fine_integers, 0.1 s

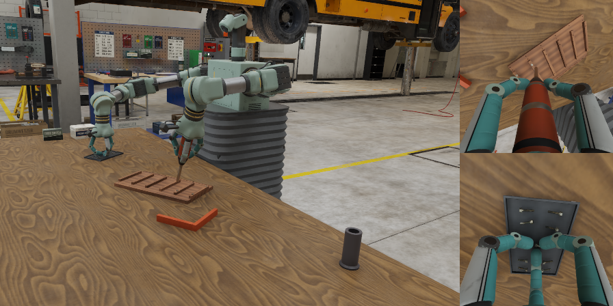R 594 -198 5, 0 0 -100, 10 -100 0, 12, tips 0 -14 132, 12 7 132, -12 7 132. L 520 431 157, 1 -40 -92, 50 -80 35, 26, tips 0 22 145, 18 -10 145, -18 -10 145. Base. Camera 1074 1505 502, -54 -80 -27, -83 55 4
59437,-19837,495,31373,1520,30,1234,0,-1436,13229,1216,697,13200,-1239,680,13224,51961,43062,15672,26518,7074,-1387,2609,0,2159,14523,1795,-1004,14486,-1828,-1027,14498,0,0,0

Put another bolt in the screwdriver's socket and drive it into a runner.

59507,-20078,1528,31203,3524,8,1324,0,-1403,13187,1217,686,13174,-1293,755,13287,51948,43070,15774,26523,7076,-1384,1115,-100,-506,13017,-1701,1009,11584,1990,670,11394,-3,-3,0
